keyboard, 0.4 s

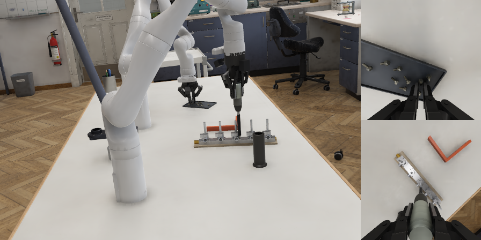R 167 412 1523, 0 100 0, 74 0 67, 32. L 0 593 2118, 4 97 25, -99 0 16, 8. Camera 623, -3 31 95, 100 10 0

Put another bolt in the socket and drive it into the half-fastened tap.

R> f3 x10 L> r2 s1 x8
